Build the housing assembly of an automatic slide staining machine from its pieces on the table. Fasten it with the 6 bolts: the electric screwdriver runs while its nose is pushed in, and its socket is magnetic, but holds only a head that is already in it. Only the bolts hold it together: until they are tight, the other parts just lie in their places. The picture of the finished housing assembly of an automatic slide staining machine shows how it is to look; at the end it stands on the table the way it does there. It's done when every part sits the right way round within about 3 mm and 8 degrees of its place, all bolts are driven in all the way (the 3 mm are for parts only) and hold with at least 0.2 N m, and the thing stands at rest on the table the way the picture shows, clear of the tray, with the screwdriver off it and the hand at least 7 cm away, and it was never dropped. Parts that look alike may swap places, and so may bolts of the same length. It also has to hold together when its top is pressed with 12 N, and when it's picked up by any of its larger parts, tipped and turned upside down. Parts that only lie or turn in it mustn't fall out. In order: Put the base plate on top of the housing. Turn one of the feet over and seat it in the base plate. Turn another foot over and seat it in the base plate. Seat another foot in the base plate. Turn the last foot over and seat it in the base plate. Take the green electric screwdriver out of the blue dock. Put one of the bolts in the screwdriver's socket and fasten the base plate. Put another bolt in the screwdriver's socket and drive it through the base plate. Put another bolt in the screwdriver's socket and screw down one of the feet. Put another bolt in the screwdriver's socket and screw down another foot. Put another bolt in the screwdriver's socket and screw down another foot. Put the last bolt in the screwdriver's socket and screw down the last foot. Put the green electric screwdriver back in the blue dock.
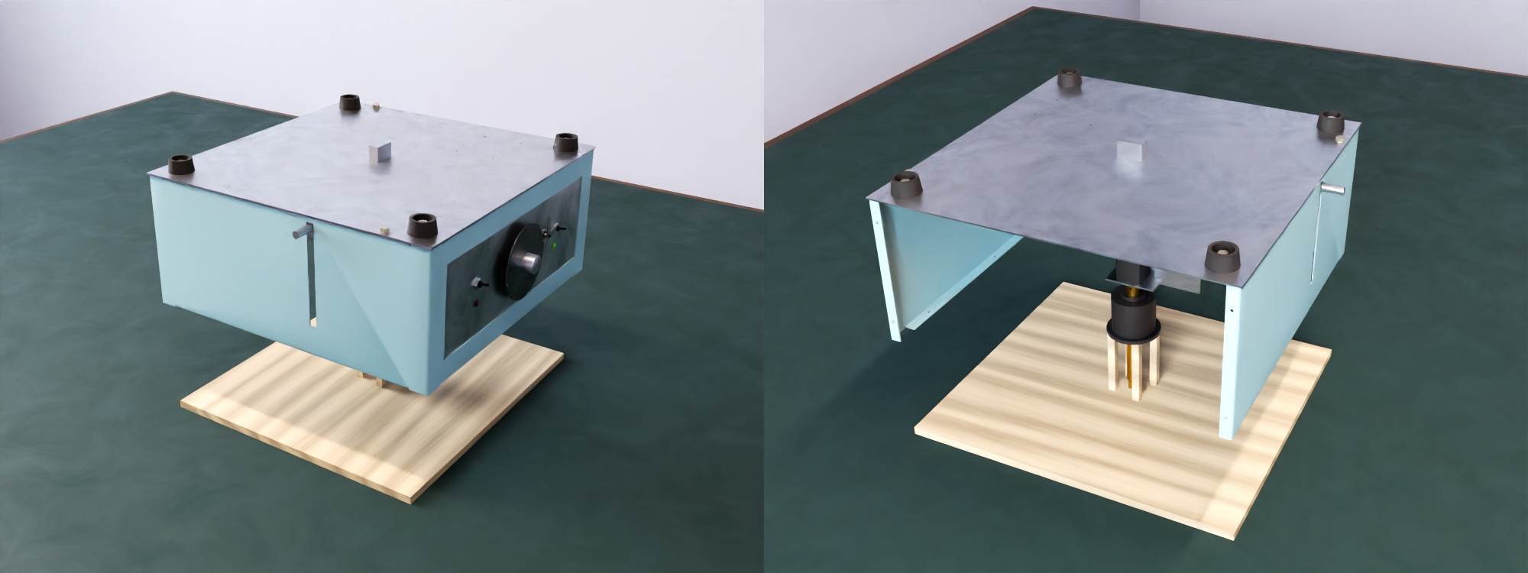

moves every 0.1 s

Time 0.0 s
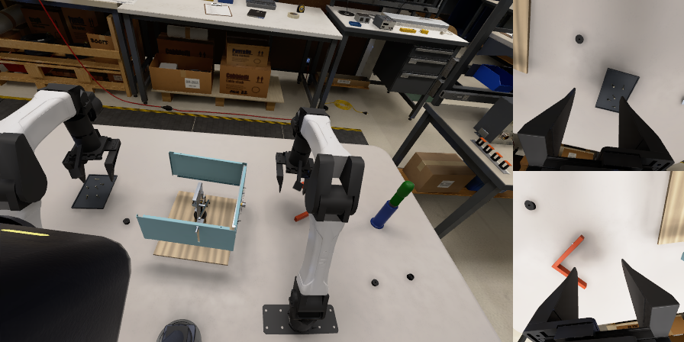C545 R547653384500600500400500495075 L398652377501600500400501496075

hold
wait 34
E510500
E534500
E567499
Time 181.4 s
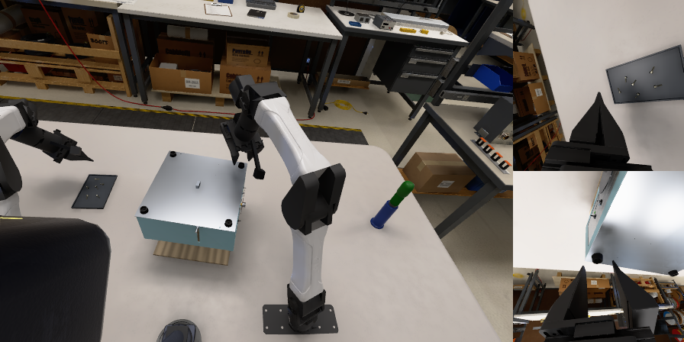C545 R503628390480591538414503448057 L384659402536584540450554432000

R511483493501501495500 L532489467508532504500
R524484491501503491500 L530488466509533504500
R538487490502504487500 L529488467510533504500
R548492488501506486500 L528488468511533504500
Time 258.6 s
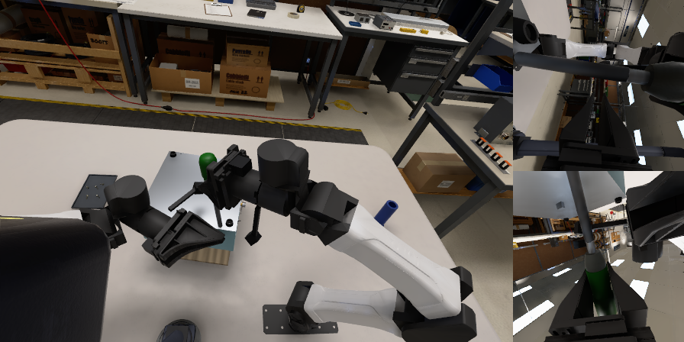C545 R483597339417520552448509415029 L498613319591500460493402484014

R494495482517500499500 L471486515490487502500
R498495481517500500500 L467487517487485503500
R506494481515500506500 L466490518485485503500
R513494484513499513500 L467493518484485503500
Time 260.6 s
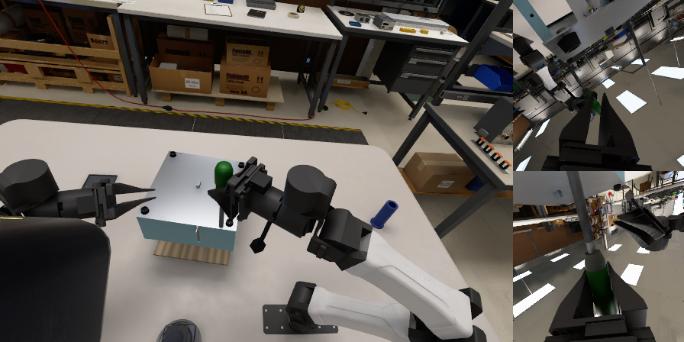C545 R488597337415506553447507415029 L457613343592508538479429567014

R502511502495500497500 L484506512483487498500
R504521499495500493500 L484506512483487498500
R506531496493500489500 L484505512482487498500
R508541495491500485500 L485505512483487498500
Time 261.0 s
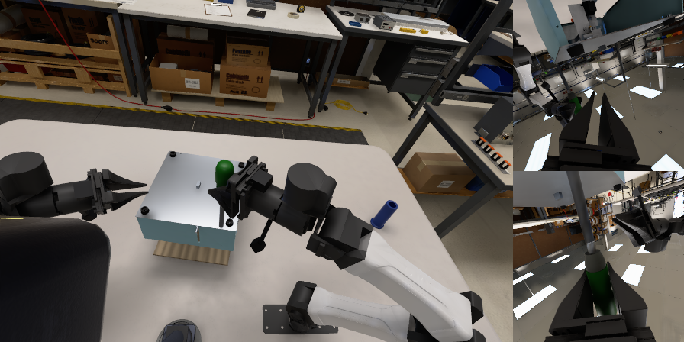C545 R488598338416507553447506415029 L451615348585514550464446576014

R510548494489500482500 L486506511483487498500
R511549493488500481500 L486507512483487498500
R511547494 L486506512483487497500
L485505512484486497500
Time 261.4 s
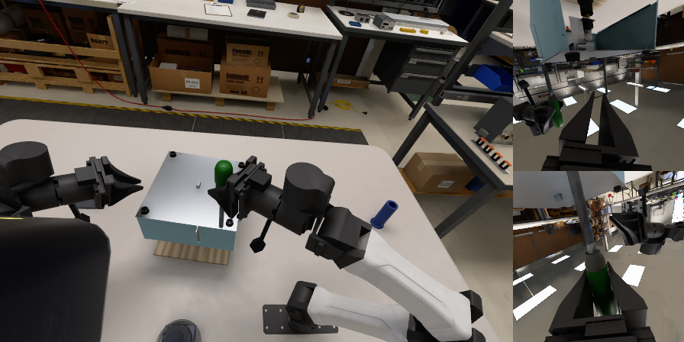C545 R488599338416508553447506415029 L446617351578522559451462579014

R511547493 L485504511484486496500
L486504511484486496500
L487505512483486496500
L487506513484486497500
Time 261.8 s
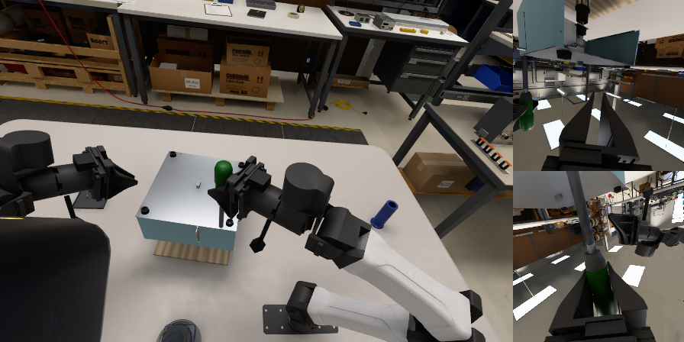C545 R488599338416508553447506415029 L440619356567532567434484573014

L486507514484486497500
R512547493 L486507514484486496500
L486507513484485496500
L486507513484485496500
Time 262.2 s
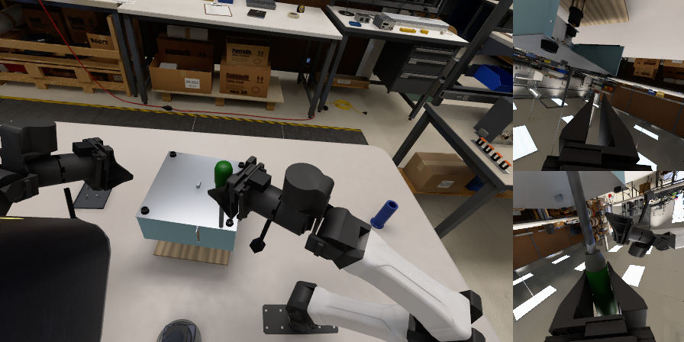C545 R488599338416508553447506415029 L435621360558541571423500563014

R511547493 L486506513485485496500
L486506513485485496500
R512547494 L486507513485485496500
L486508514485484496500
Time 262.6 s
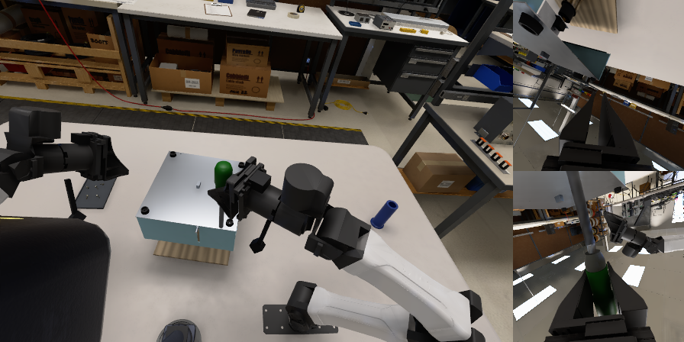C545 R488599338416508553447506415029 L430624365547552572412516546014

L486508514485484497500
L486508514486484497500
L487509515486484496500
L486510515486484496500
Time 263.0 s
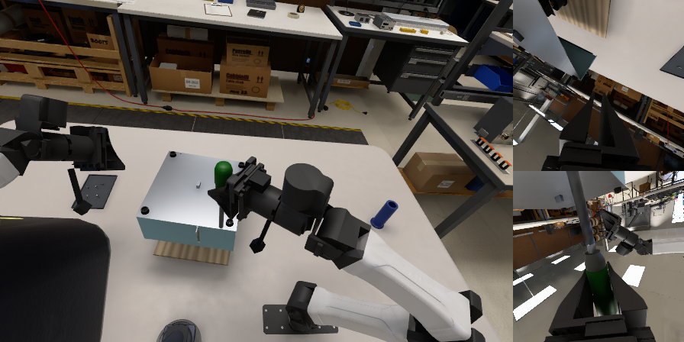C545 R488599338416508553447506415029 L424627371534564569406529520014

L486510515486484496500
L485511516486483497500
R512547492 L485512517486483497500
L485513517486483497500
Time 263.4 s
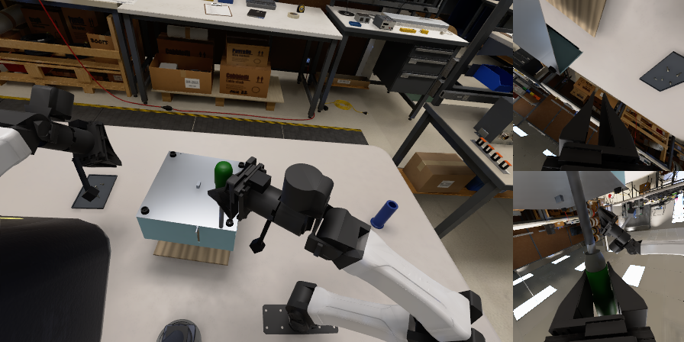C545 R488600338416508553447506415029 L419631376525573563406534497014

R512547493 L485513517487483497500
L483514517487483497500
R512547493 L482516516487483498500
L482517516487483498500
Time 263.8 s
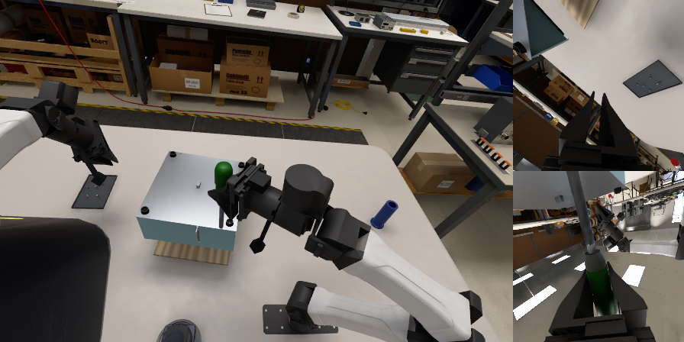C545 R488600338416508553447506415029 L412637383514583553412535468014

L482518516487483498500
L482519517487482498500
L481521517487482498500
L480522516487483499500
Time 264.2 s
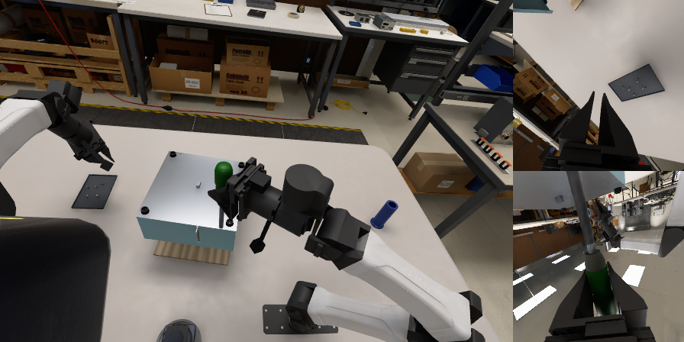C545 R488600338416508553447506415029 L405644389506591541423531444014

R511548493 L479524516487483499500
L479526514487482499500
L479529513487482499500
R512546493 L478530512487482500500
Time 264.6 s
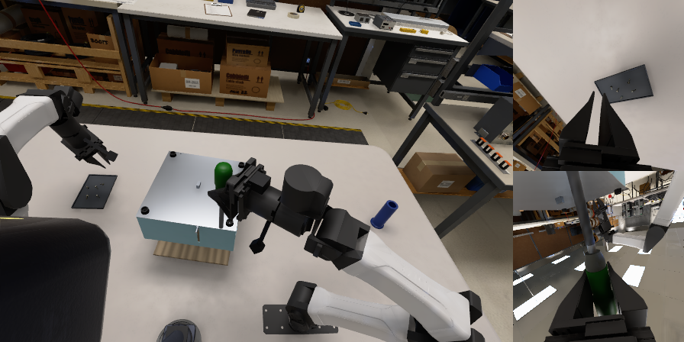C545 R488600338416508553447506415029 L398653393501596528437523426014

L477530511487483500500
L477532509487483500500
R511544494489500484500 L477534507488483500500
R509534495492500487500 L478535504488483501500
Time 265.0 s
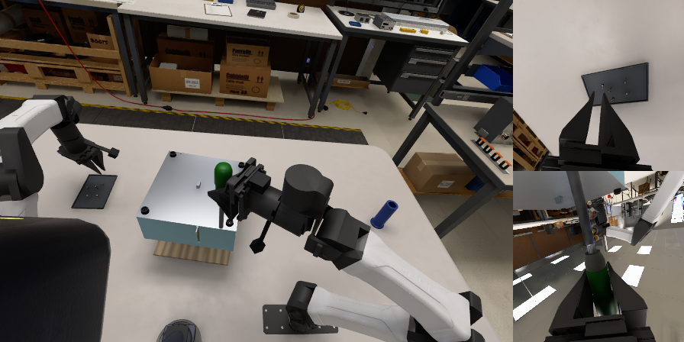C545 R488600338415508553448506415029 L388666397497599510458508410014

R507522496494500492500 L480532502488484501500
R504511497497501496500 L484526501490488501500
R502502498499501499500 L489519501494492501500
R501502499499501499500 L494511501497495501500
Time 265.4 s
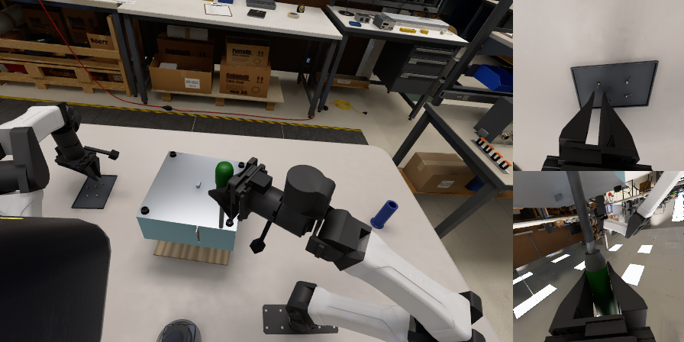C545 R488598337416505553447506415029 L383675397496600498471497404014

hold
R501503499
hold
hold
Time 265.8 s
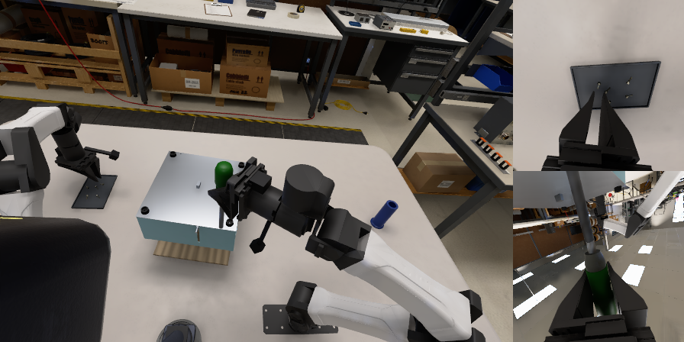C545 R488598337416506553447506415029 L383676397496600498472497404014

hold
hold
hold
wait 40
R500496500500499502500 L500502500
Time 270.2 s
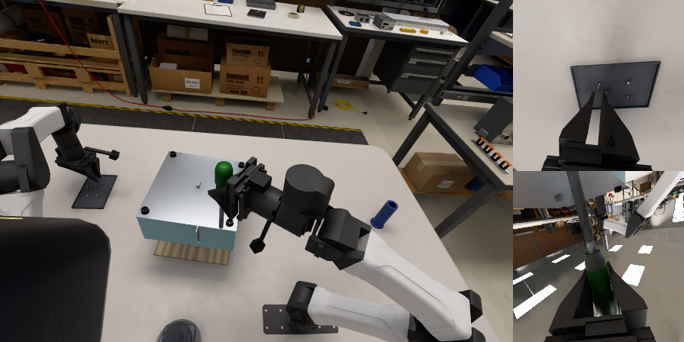C545 R488598337416506553447506416029 L383676397496600498472497404014

R498485501502499505500 L500505500
R497480500503499505500 L499509500500499500500
R498476500 L500513500
R499472500503500506500 L500514500500499500500
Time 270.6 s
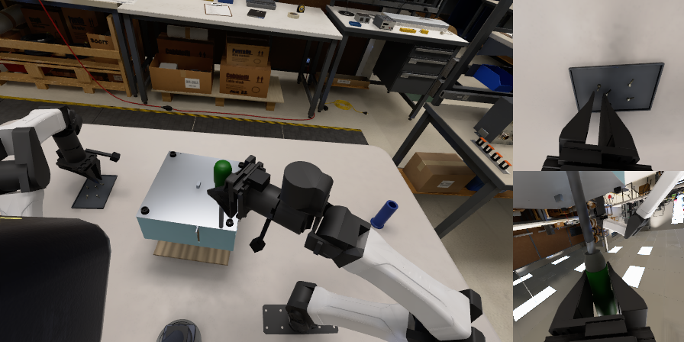C545 R488596338415506553447506415029 L383678397496600498473497404014

R499470500 L499512501
R499469501 L500508501
R499468501 L500507501
R499470500
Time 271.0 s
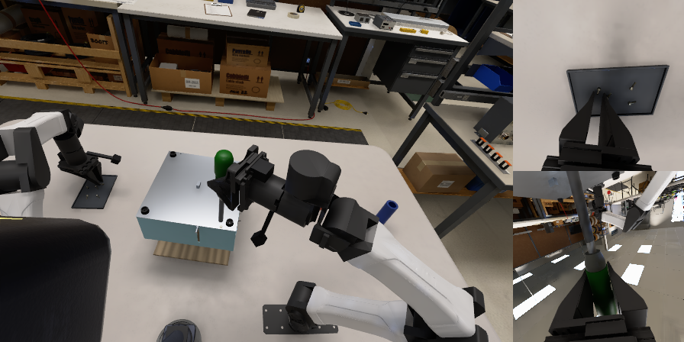C545 R489590338415505553447506415029 L383681397496600498473497404014

R499474500 L499506502
R499479501
hold
hold
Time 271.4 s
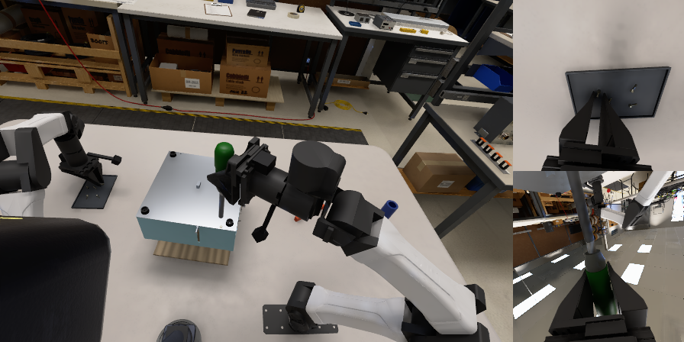C545 R489586338415505553447506415029 L383682397497600497473497404014

L498502501500499501486
hold
hold
hold
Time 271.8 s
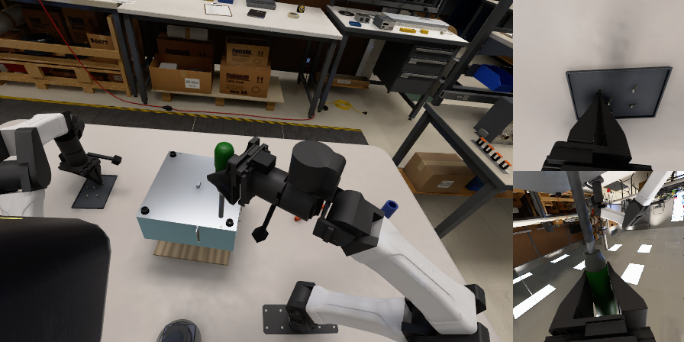C545 R489586338415505553447506415029 L383682397497600497474497403001

L499502501500500501500
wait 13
R496485502503500506500 L499500501
R491482506503500507500 L499497501
R483476513502499510500 L499490500
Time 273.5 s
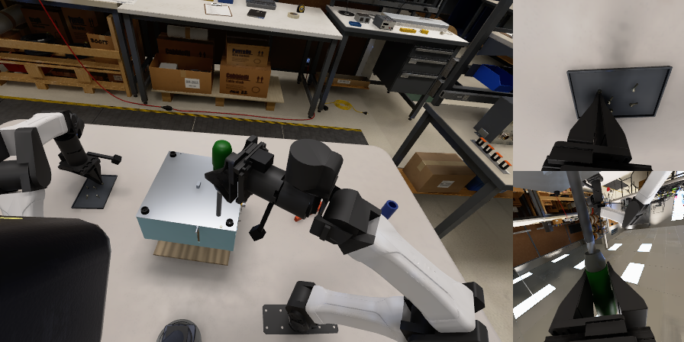C545 R487585338415504553447505415029 L383681397497600498474497404001

R475470521502499513500 L501482499500499500500
R469465529503498516500 L505472498501498497500
R465463535503498517500 L511462497503497494500
R465463538504497518500 L521456498505494489500
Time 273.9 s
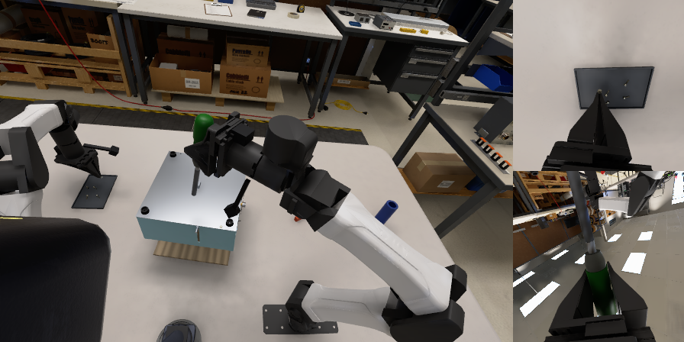C545 R475578349414493551449496414029 L386670397502600500476501403001

R466464539505496518500 L529454500507491484500
R469466540505496518500 L534455503509489479500
R472467543506495518500 L538454506511489476500
R475468544507494518500 L540455506511489474500
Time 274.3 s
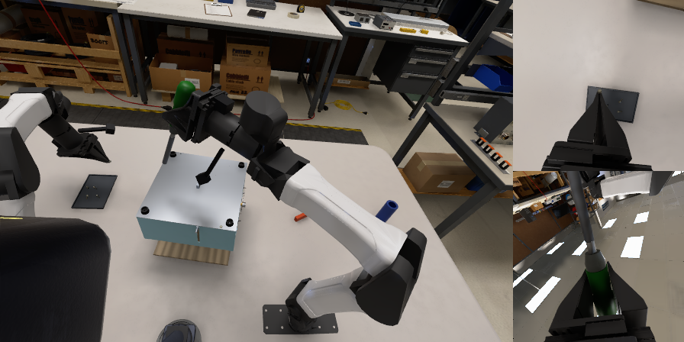C545 R463571363414479547454489412029 L397655399523596513490516402001

R477470545508493518500 L538455507511489472500
R481472545509493519500 L538454506510490471500
R485476545511492518500 L537451503510492470500
R489480543512490517500 L535449500509494470500
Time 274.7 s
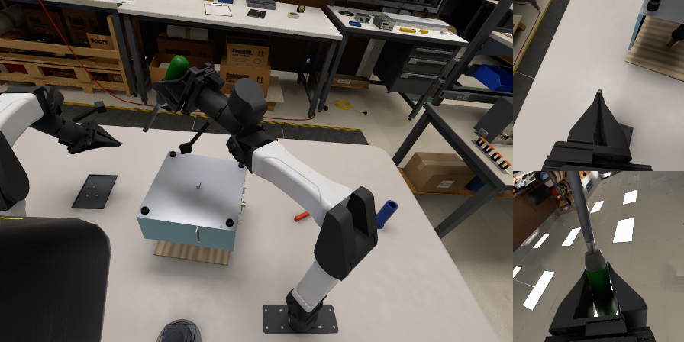C545 R454565380416460538465486407029 L411638402552579532511531405001

R492485538513489516500 L533448496508496471500
R496490532514488515500 L532447493507499473500
R500494526515488514500 L530448492506501475500
R502499518515488512500 L527454493504502480500
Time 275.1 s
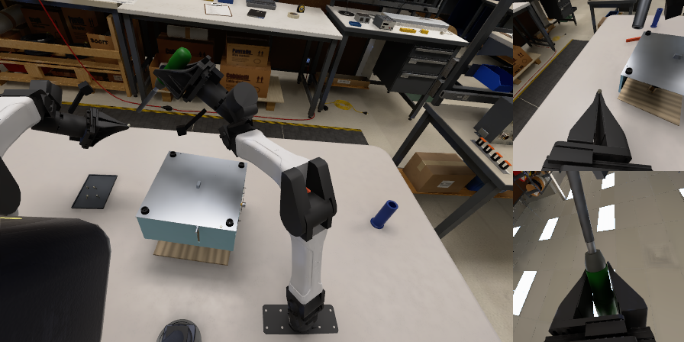C545 R450565395421441516484495401029 L425616400576549541526535410001

R503504511515488510500 L524463494503502486500
R504506505513490508500 L519474496502501492500
R504504501511493506500 L512484498
R504500499507496505500 L506492500
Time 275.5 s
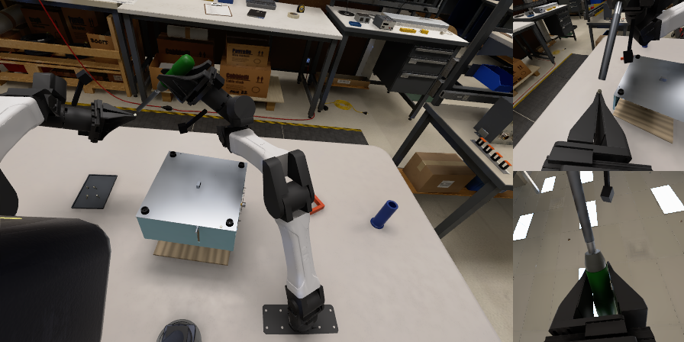C545 R450569398423436500495506400029 L430608399581541542529534411001

L503496500
R503494497
hold
R504494499502501503500
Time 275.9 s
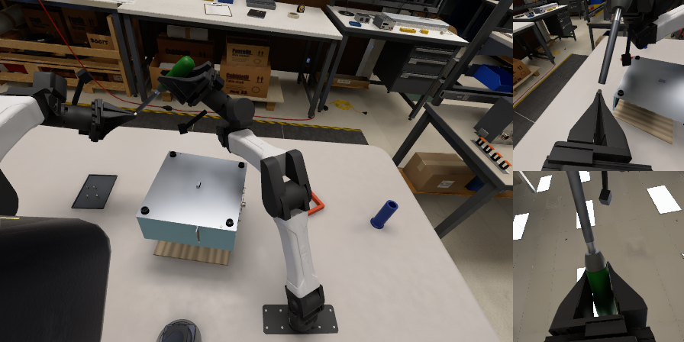C545 R450570398424435497497508400029 L431607400581541542529534410001

hold
hold
hold
R504492498
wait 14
L501498500
L502496499
L502494499
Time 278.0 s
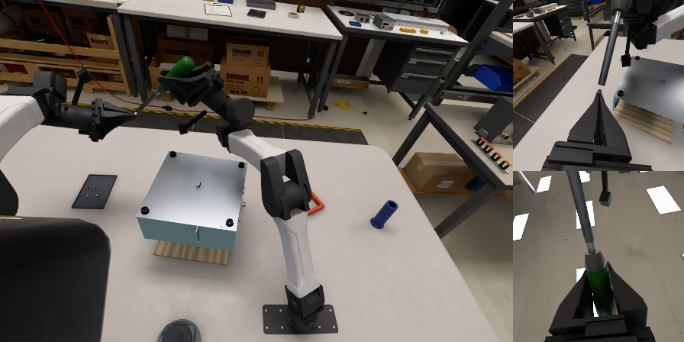C545 R450570398424435497498508400029 L431607400581541542529534410001

L502494499
L502495499
R504493498 L502496499
R504494498 L502498499
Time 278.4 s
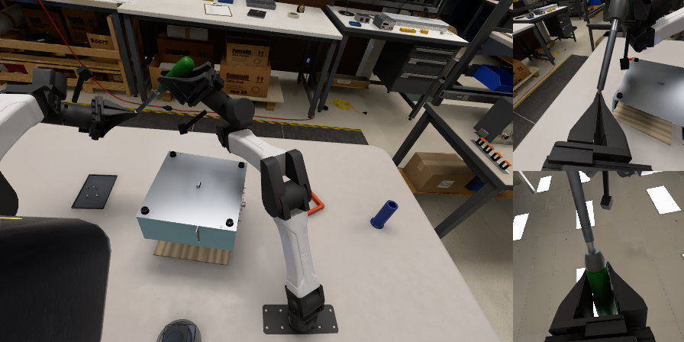C545 R450570398424435496498508400029 L432605399581541542529534411001

R503495498502500503500 L502499500500500499500
R503495499501500502500 L503499500
L503500500
L503500500
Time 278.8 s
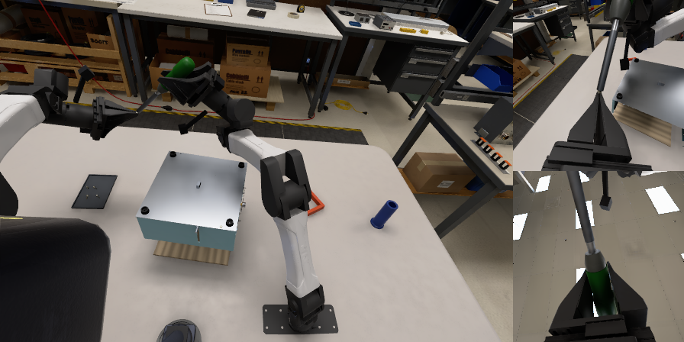C545 R450570398424435496498509400029 L433605399581541542529534411001

L503500498
L503499498
L502499500
L502498501
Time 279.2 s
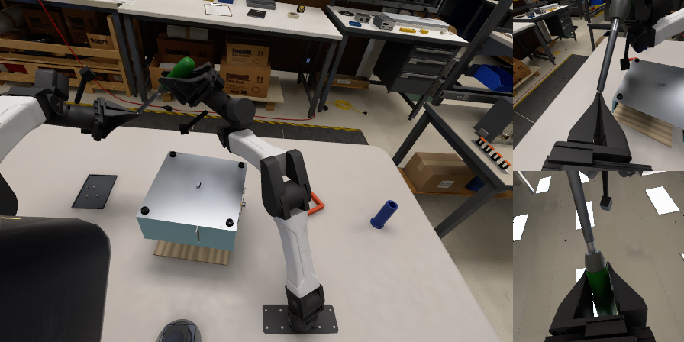C545 R450571398424436496498509400029 L433606400581540542529534411001

R502494498 L501497502
R500493498501502501500 L501497501501502499500
R496493497502502497500 L502497498
R491491496503503492500 L503496496502502498500
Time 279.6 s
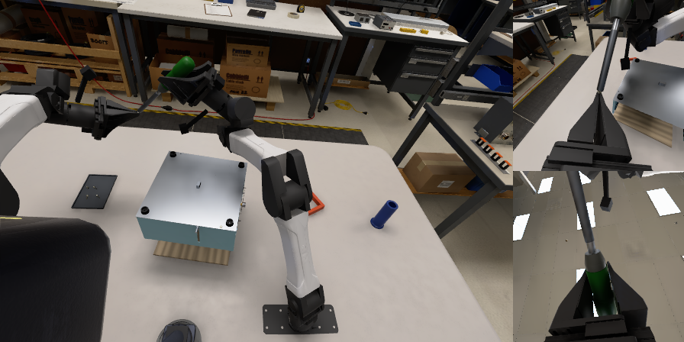C545 R449570397422437496497509400029 L433606400581541542529534410001

R485491494504505487500 L503494495502502498500
R482491494504507485500 L503492495502503497500
R480492495503508484500 L503491496502503497500
R480494497502509484500 L503489496503504497500
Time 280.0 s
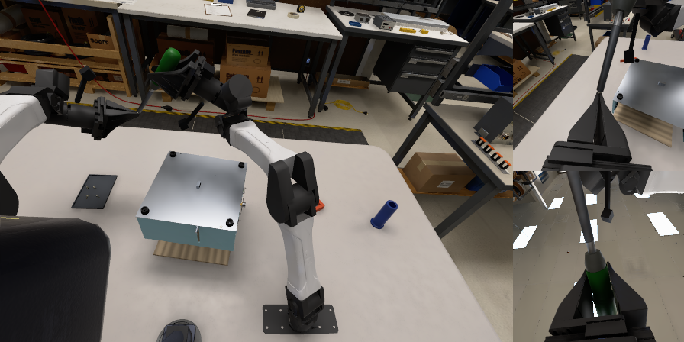C545 R443567395412452499493515401029 L433605400581540542529534411001

R479497497501511484500 L504488495503504496500
R482499498499514486500 L504489494
R487500499496519490500
R493501501493522496500 L504489494
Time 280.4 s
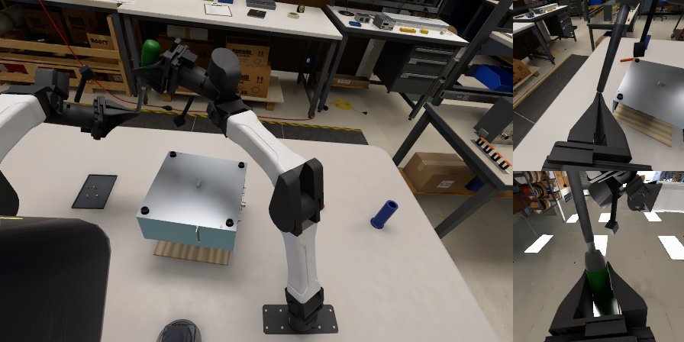C545 R437565394407468515479517404029 L433605400581540542529534411001

R498502503491522500500
R501503504491522503500
R502503503491522504500
R503503503490523505500
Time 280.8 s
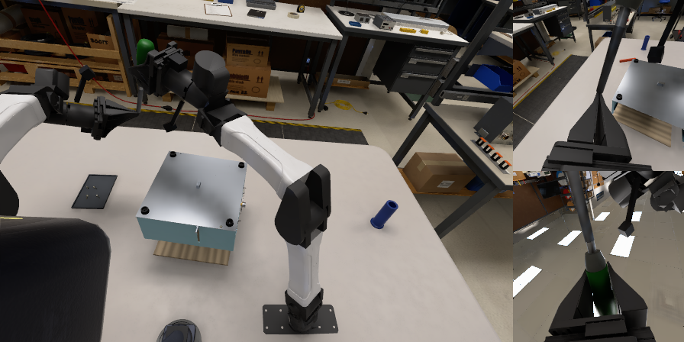C545 R437565395416469544451507413029 L433605399582540541529534410001

R503504503490522505500
R503504502490522505500
R503504502490522505500
R503503501491522504500
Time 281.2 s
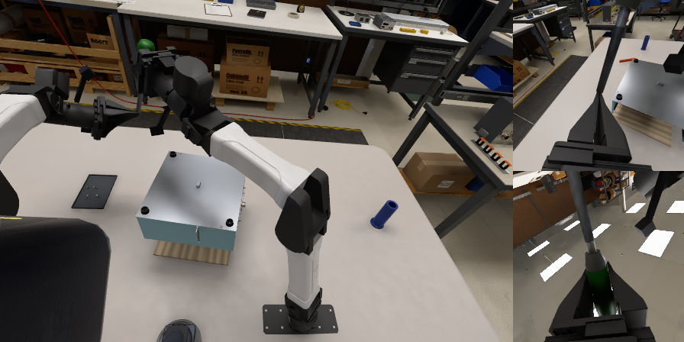C545 R439565396436470571428493431029 L433605399582540541528534410001

R502504501491521504500
R502504501491521504500
R502504500491520505500
R502504500492517504500
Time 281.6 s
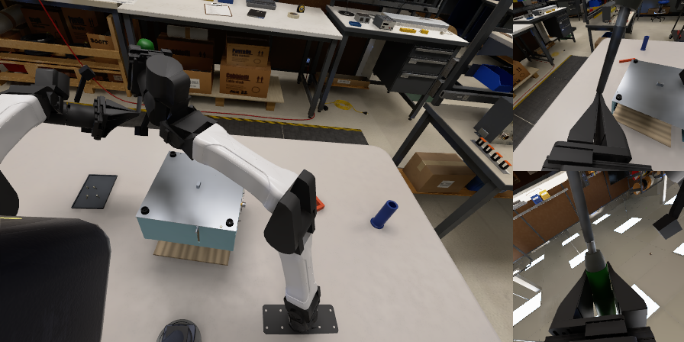C545 R440566397461476589412482456029 L434605399582540541528534410001

R501503499494514503500
R501499498497508503500 L501493498502502498500
R501492497501502504500 L499497499501500500500
R502486497504497505500 L498501501499499501500
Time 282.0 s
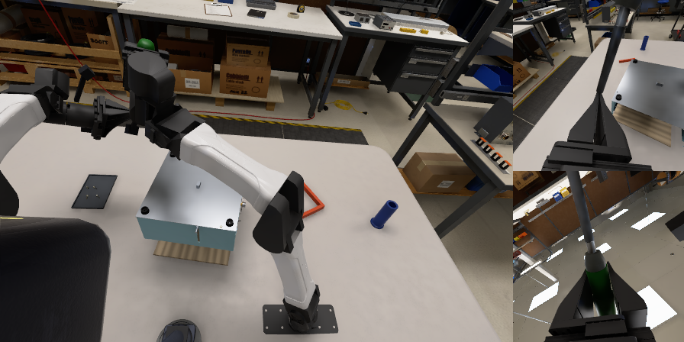C545 R441566397473479594408477469029 L433605399582540541528535411001

R502480497505496507500 L497505502498498502500
R502478496506497508500 L498506502498498502500
L498506502
R503479496505498508500
